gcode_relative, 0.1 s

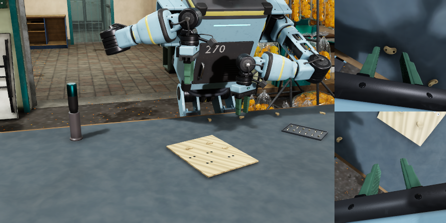R 442 -280 223, 0 0 -100, 87 -50 0, 39. L 298 8 32, 0 0 -100, 44 -90 0, 39. Base. Camera 1589 -647 513, -92 23 -32, 24 97 0

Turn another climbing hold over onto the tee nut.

T2 G91 G1 X0.3 Y0.9 Z-4.5 A0.0 B0.0 C-0.5 S39.3
